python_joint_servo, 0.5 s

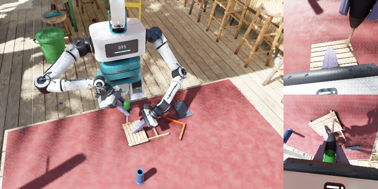R joints 70 52 -84 132 56 -55 30, 414 -44 167, 37 53 -76, -82 57 0, 35. L joints 44 25 -60 83 85 -58 126, 477 -33 40, 1 -72 -69, -100 0 -1, 0. Torso joints 370. Base. Camera 1231 -249 1186, -66 23 -72, 32 95 1
right.servo_j([1.215, 0.901, -1.458, 2.300, 0.971, -0.962, 0.517])
right.gripper.move(0.035)
left.servo_j([0.767, 0.444, -1.051, 1.440, 1.476, -1.012, 2.191])
left.gripper.move(0.000)
torso.move(0.370)
base.move(0.000, 0.000, 0.000)

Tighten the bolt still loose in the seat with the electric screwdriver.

right.servo_j([1.205, 0.903, -1.463, 2.293, 0.966, -0.951, 0.512])
right.gripper.move(0.000)
left.servo_j([0.764, 0.438, -1.060, 1.424, 1.468, -1.016, 2.190])
torso.move(0.369)
